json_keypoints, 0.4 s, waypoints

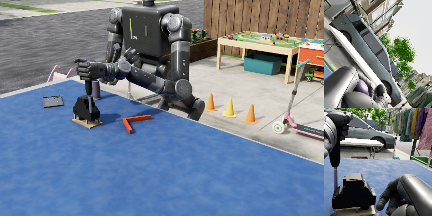R 383 74 892, 53 36 -77, 81 -48 34, 0, tips 17 37 107, 19 58 108, 6 44 74, -10 40 66, -22 39 59. L 593 111 1043, 63 -77 10, -75 -64 -14, 0, tips 36 -63 103, 20 -36 69, 6 -35 69, -9 -31 65, -22 -31 60. Base. Camera 1397 1328 1423, -69 -62 -38, -66 75 0
{"right": {"points": [318.9, 30.7, 983.4, 374.8, 78.9, 888.2, 390.9, 69.2, 894.9], "thumb": [17.3, 37.0, 106.7], "index": [18.5, 57.5, 108.0], "middle": [6.2, 43.7, 74.0], "ring": [-9.5, 40.0, 66.1], "little": [-21.6, 38.9, 59.2]}, "left": {"points": [516.4, 202.7, 1030.7, 585.0, 104.3, 1041.2, 600.1, 117.1, 1044.0], "thumb": [35.7, -63.4, 102.9], "index": [19.6, -36.1, 69.4], "middle": [5.5, -34.6, 69.1], "ring": [-8.9, -30.9, 64.7], "little": [-22.0, -31.4, 60.0]}, "base": [0.0, 0.0, 0.000]}

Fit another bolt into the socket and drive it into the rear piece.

{"right": {"points": [319.5, 31.0, 983.3, 375.2, 79.1, 888.0, 391.4, 69.5, 894.6], "thumb": [17.3, 37.6, 106.2], "index": [18.0, 57.2, 108.0], "middle": [6.3, 43.8, 73.8], "ring": [-9.5, 40.0, 66.2], "little": [-21.6, 38.9, 59.3]}, "left": {"points": [517.1, 203.2, 1022.5, 585.9, 104.9, 1033.4, 601.0, 117.8, 1036.0], "thumb": [34.8, -65.6, 102.3], "index": [21.4, -45.8, 54.8], "middle": [5.1, -44.5, 61.2], "ring": [-9.7, -41.8, 54.6], "little": [-22.0, -39.5, 48.1]}, "base": [0.0, 0.1, 0.000]}
